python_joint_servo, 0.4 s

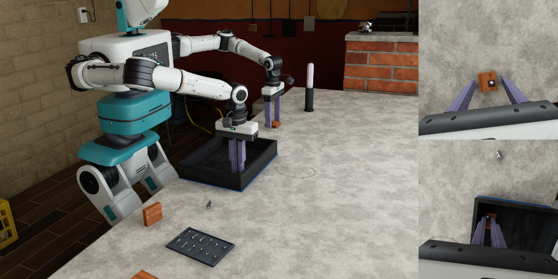R joints 99 17 -115 80 -77 69 149, 510 -80 41, 0 1 -100, -100 0 0, 14. L joints 83 75 -96 97 -94 77 -161, 428 441 21, 0 1 -100, -7 -100 -1, 76. Torso joints 298. Base. Camera 1050 -1151 637, -48 80 -38, 87 49 -5
right.servo_j([1.724, 0.297, -2.008, 1.402, -1.342, 1.211, 2.605])
right.gripper.move(0.014)
left.servo_j([1.442, 1.303, -1.677, 1.693, -1.638, 1.346, -2.816])
left.gripper.move(0.076)
torso.move(0.298)
base.move(0.000, 0.000, 0.000)

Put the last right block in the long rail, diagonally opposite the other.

left.servo_j([1.429, 1.301, -1.681, 1.686, -1.642, 1.330, -2.818])
left.gripper.move(0.040)
